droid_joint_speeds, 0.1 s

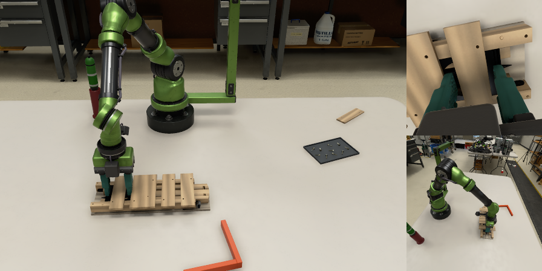R joints 36 35 26 102 -36 55 -16, 414 -118 44, 0 -1 -100, 3 -100 1, 47. Camera 1177 86 723, -83 2 -56, 3 100 0

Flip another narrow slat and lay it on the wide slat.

[0.00, 0.00, 0.00, 0.00, 0.00, 0.00, 0.00, 0.57]
